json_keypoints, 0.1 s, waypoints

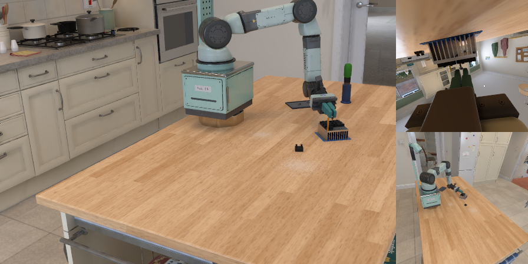R 465 43 81, 61 -77 -19, 79 62 0, 7. Camera 955 -1664 642, -51 79 -34, 85 53 -4
{"arm": {"points": [392.6, 135.4, 103.5, 454.8, 34.6, 80.5, 475.7, 50.9, 80.6]}}

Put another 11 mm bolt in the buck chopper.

{"arm": {"points": [391.6, 135.8, 93.6, 456.1, 36.9, 70.0, 472.2, 49.5, 70.1]}}
